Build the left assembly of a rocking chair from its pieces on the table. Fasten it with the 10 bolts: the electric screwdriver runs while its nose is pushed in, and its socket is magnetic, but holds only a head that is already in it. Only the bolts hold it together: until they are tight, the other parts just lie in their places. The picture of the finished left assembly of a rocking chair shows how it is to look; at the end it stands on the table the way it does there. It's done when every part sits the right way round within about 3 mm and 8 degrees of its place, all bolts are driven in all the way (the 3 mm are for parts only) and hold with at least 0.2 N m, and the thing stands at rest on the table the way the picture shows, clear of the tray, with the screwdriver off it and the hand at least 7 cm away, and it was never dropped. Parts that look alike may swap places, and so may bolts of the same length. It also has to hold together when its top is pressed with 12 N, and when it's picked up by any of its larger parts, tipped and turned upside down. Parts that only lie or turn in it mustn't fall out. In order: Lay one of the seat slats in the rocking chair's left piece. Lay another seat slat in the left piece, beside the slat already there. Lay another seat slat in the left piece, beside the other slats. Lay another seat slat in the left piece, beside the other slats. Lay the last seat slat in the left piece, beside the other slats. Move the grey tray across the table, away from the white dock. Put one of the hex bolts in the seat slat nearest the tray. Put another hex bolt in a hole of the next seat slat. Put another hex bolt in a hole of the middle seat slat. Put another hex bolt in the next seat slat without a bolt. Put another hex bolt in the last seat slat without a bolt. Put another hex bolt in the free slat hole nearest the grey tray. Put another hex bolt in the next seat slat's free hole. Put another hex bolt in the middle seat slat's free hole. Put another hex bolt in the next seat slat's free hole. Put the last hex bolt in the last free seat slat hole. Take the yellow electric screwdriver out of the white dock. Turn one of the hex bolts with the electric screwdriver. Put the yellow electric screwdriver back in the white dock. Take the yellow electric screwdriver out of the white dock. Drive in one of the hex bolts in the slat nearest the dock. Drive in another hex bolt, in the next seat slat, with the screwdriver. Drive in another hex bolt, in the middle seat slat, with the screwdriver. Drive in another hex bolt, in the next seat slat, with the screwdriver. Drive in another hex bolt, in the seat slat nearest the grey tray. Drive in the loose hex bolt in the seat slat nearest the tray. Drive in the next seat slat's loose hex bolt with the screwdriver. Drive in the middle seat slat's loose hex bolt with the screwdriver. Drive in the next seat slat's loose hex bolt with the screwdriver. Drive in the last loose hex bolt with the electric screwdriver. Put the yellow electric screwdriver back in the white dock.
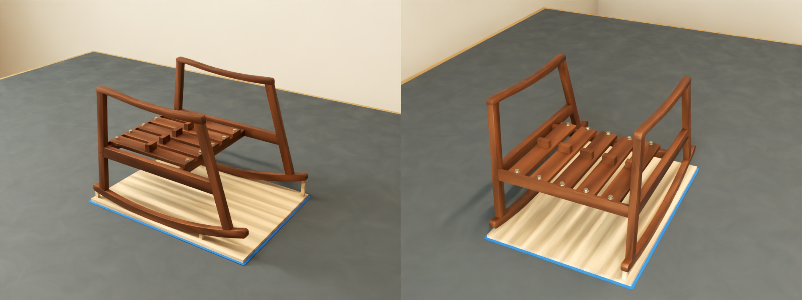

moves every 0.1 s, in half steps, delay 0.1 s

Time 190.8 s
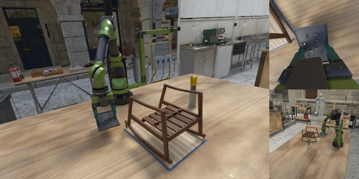C520 R456588386500600500407500464071e468481441

R462536431
R476536447
R488530467
R495522484
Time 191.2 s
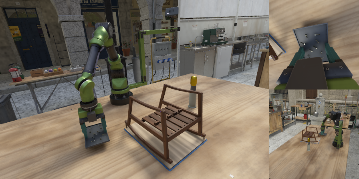C520 R449597373500600500407500464071e465489429

R497514492
R500508496
R503504499
R502502501
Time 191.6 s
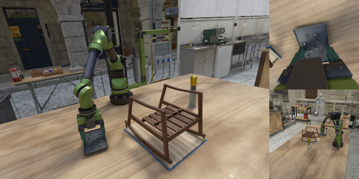C520 R448601372500600500407500464071e464491427

R502502501
R500500500
R500500500
R500502500
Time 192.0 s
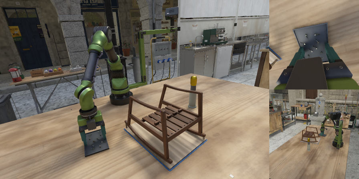C520 R448602372500600500407500464071e464491427

R500504500
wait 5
R502504501500500500493
hold
hold
R502504501500500500504
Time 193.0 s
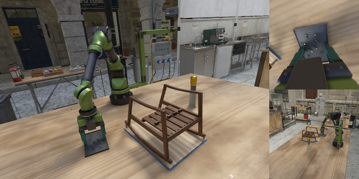C520 R448602372500600500407500464071e464491426

hold
hold
R499504502
hold
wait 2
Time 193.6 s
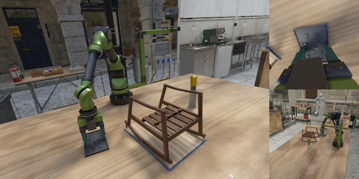C520 R449602372500600499407500464065e464491426

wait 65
R499496502
R501486503503502499500
R501480503509518496500
R504480502515540492500
R506486501520552488500
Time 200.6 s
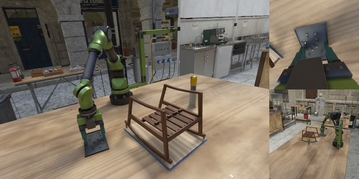C520 R449599372503600504404504473065e464491426

R506490501521556486500
R506490501519556485500
R507492499519556485460
R508494497517556484460
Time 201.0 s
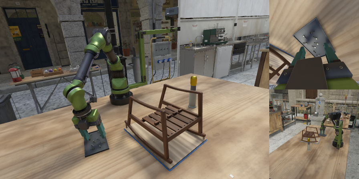C520 R450597373517597515402515516065e462495422

R508494497518556482460
R511494497519554481500
R511494497519554481474
R510496494520554479500
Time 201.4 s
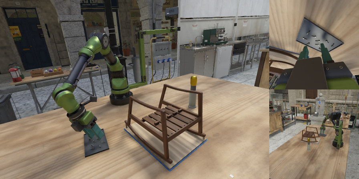C520 R452595372537591517420522557029e458499420

R512496495521552477500
R513496493522550475500
R511496492521550473500
R511498492522548471500
